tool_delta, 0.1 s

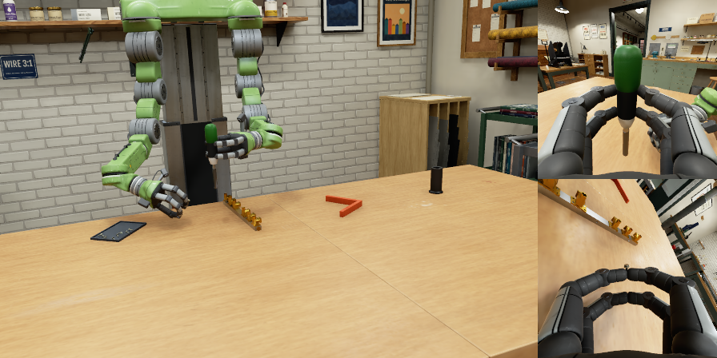R -270 424 1349, 89 39 -25, 12 -72 -68, 0, tips 18 -7 129, 18 6 130, -18 6 130, -18 -6 130. L -172 246 1340, -66 0 -75, -75 0 66, 22, tips 19 18 145, 18 -20 145, -18 -20 145, -18 18 145. Base. Camera 1242, -1 25 97, 100 5 0

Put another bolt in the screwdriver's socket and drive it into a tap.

R507502510495505517500t500503499i500493496m500492495r500507496 L501500500500500500485t499469482i499543474m499543475r499456469 B500500500
